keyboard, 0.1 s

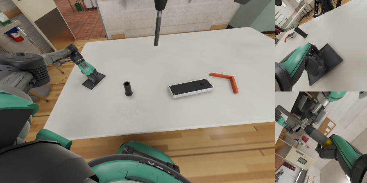R 11 -24 317, -58 8 81, -81 7 -59, 0, tips 35 61 104, 20 35 71, 5 35 71, -9 30 66, -21 29 64. L -352 483 444, 4 100 -4, -77 6 64, 4, tips 17 -33 107, 18 -61 108, 6 -44 74, -10 -40 66, -21 -39 60. Base. Head 20 46. Camera 488, -5 82 57, 100 6 0

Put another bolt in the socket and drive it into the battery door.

L> a1 r5 s3 e1
